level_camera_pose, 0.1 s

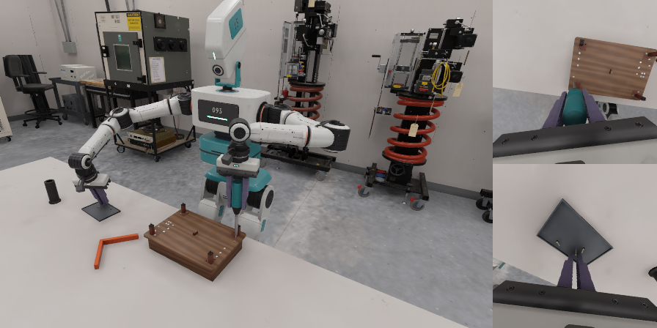R -621 664 1040, 1 93 38, -100 0 1, 9. L -13 484 767, 0 100 0, -97 0 24, 37. Base. Camera 687, 1 40 92, 100 -4 0
R345666510501593538400500501009 L497621442500600500403500524037 B500500500

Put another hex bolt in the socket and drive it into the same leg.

R345667510500593537400500501010 L497621442500600500403500523000
